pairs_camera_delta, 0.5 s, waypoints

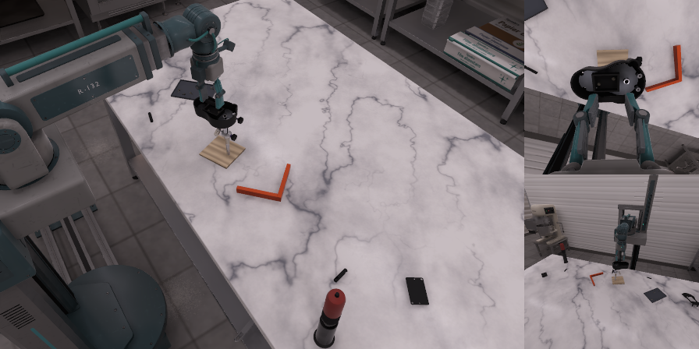R -139 -207 1164, 1 65 76, 84 41 -36, 42. Base. Camera 972, 0 -65 -76

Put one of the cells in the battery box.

position x=-6 y=+10 z=+24 rotation rx=+0.3 ry=+0.5 rz=+1.3 grip=-5 | base forward=+0 left=+0 turn_left=+0.0
